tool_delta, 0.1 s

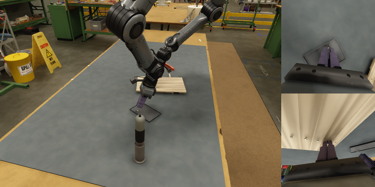R 57 588 1022, -42 87 -26, 51 0 -86, 6. L -1 578 792, -34 94 -6, -11 2 99, 9. Base. Camera 626, 0 54 84, 100 -1 0

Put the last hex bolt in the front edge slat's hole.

R500501501500500500494 L512502515507500501501
